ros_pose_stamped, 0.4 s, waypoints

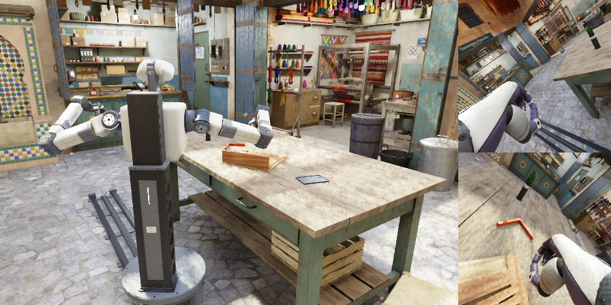R 582 -496 126, 10 3 -99, 94 34 10, 0, tips 18 39 106, 19 52 108, 6 43 70, -10 41 62, -21 40 57. L 480 461 252, 42 -7 -91, -89 16 -42, 0, tips 17 -41 106, 20 -50 107, 7 -44 64, -11 -43 57, -21 -41 52. Base. Camera -1472 -419 609, 96 4 -28, 4 -100 -1
right_pose: {position: {x: 0.5824, y: -0.4958, z: 0.1258}, orientation: {x: 0.574, y: 0.817, z: 0.039, w: 0.032}}
right_gripper: {position: 0.0000}
right_thumb: {thumb_x: 0.0179, thumb_y: 0.0389, thumb_z: 0.1063}
right_index: {index_x: 0.0190, index_y: 0.0519, index_z: 0.1081}
right_middle: {middle_x: 0.0061, middle_y: 0.0434, middle_z: 0.0701}
right_ring: {ring_x: -0.0097, ring_y: 0.0412, ring_z: 0.0624}
right_little: {little_x: -0.0212, little_y: 0.0395, little_z: 0.0565}
left_pose: {position: {x: 0.4798, y: 0.4614, z: 0.2519}, orientation: {x: -0.627, y: 0.748, z: -0.165, w: 0.141}}
left_gripper: {position: 0.0000}
left_thumb: {thumb_x: 0.0172, thumb_y: -0.0411, thumb_z: 0.1058}
left_index: {index_x: 0.0198, index_y: -0.0500, index_z: 0.1070}
left_middle: {middle_x: 0.0067, middle_y: -0.0444, middle_z: 0.0644}
left_ring: {ring_x: -0.0106, ring_y: -0.0427, ring_z: 0.0570}
left_little: {little_x: -0.0211, little_y: -0.0412, little_z: 0.0524}
base: {forward: 0.0000, left: 0.0000, turn_left: 0.000}

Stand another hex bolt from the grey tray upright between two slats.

right_pose: {position: {x: 0.5678, y: -0.5064, z: 0.1058}, orientation: {x: 0.452, y: 0.891, z: 0.027, w: 0.020}}
right_thumb: {thumb_x: 0.0171, thumb_y: 0.0400, thumb_z: 0.1048}
right_index: {index_x: 0.0190, index_y: 0.0504, index_z: 0.1072}
right_middle: {middle_x: 0.0058, middle_y: 0.0438, middle_z: 0.0719}
right_ring: {ring_x: -0.0097, ring_y: 0.0402, ring_z: 0.0637}
right_little: {little_x: -0.0211, little_y: 0.0395, little_z: 0.0579}
left_pose: {position: {x: 0.4790, y: 0.4618, z: 0.2519}, orientation: {x: -0.628, y: 0.748, z: -0.163, w: 0.140}}
left_thumb: {thumb_x: 0.0184, thumb_y: -0.0441, thumb_z: 0.1040}
left_index: {index_x: 0.0199, index_y: -0.0473, index_z: 0.1050}
left_middle: {middle_x: 0.0066, middle_y: -0.0444, middle_z: 0.0648}
left_ring: {ring_x: -0.0102, ring_y: -0.0423, ring_z: 0.0572}
left_little: {little_x: -0.0206, little_y: -0.0403, little_z: 0.0532}
base: {forward: -0.0003, left: -0.0001, turn_left: 0.000}
